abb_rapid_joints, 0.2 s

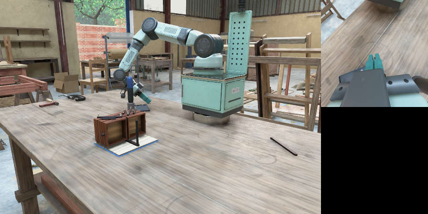R joints 83 70 31 94 -37 78 -163, 133 -347 68, -50 54 -68, 73 68 0, 6. Camera 1030 668 389, -68 -69 -26, -71 70 -1
MoveAbsJ [82.7,69.8,30.9,94.1,-37.1,78.3,-163.2], vmax, fine, tool0;
g_MoveTo 6.3;

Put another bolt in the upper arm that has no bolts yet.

MoveAbsJ [84.7,63.6,32.7,107.3,-35.6,69.3,-156.5], vmax, fine, tool0;
g_MoveTo 5.3;
